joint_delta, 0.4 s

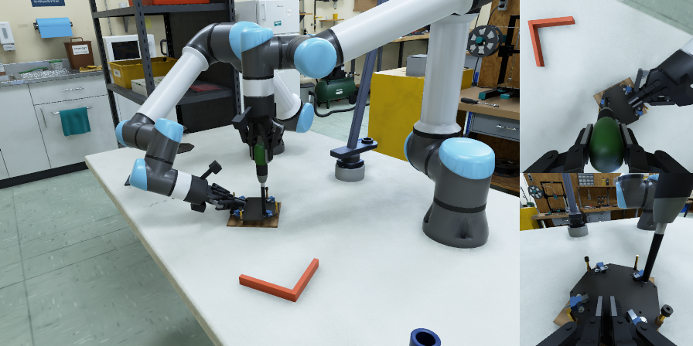R joints 19 46 80 67 56 22, 452 -3 804, -84 29 -45, 34 94 -4, 8. L joints 28 0 110 111 90 50, 415 83 970, 0 -1 -100, 38 -93 1, 36. Camera 917 860 1295, -50 -78 -38, -83 55 -5

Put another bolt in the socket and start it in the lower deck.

R502502506513503508501 L500503506509500500490
